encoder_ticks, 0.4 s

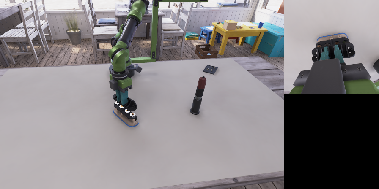R joints -35 38 -52 96 12 75 7, 440 -12 113, 0 2 -100, -82 -57 -1, 21. Camera 1067 -12 604, -80 11 -60, 13 99 1
1648,2475,1457,3138,2186,2904,2132,21

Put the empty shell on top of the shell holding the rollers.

1716,2528,1497,3111,2228,2947,2066,0
